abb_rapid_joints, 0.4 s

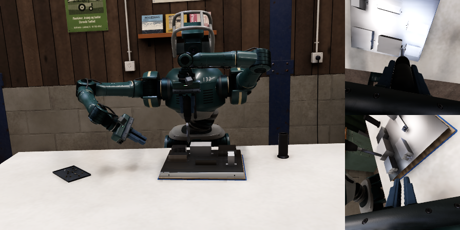R joints 105 63 -116 95 -29 73 -44, 415 -211 875, -25 76 -60, 75 -23 -62, 8. L joints 117 12 -88 102 -63 92 -92, 337 -27 979, 0 0 -100, -6 -100 0, 33. Torso joints 256. Base. Camera 1792 35 1279, -97 -8 -21, -8 100 -5
T_ROB_R: MoveAbsJ [105.5,63.1,-116.3,95.1,-28.9,73.4,-43.7], vmax, fine, tool0;
T_ROB_R: g_MoveTo 7.7;
T_ROB_L: MoveAbsJ [116.6,11.9,-88.0,102.2,-63.1,91.5,-92.3], vmax, fine, tool0;
T_ROB_L: g_MoveTo 33.0;
Set_torso [255.5];
Set_base [0.0,0.0,0.0];

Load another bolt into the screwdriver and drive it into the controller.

T_ROB_R: MoveAbsJ [112.4,63.4,-123.2,91.5,-38.1,76.1,-15.5], vmax, fine, tool0;
T_ROB_R: g_MoveTo 8.8;
T_ROB_L: MoveAbsJ [114.4,12.0,-90.0,104.4,-65.6,89.0,-91.3], vmax, fine, tool0;
T_ROB_L: g_MoveTo 15.1;
Set_torso [256.5];
Set_base [-0.1,0.2,0.0];
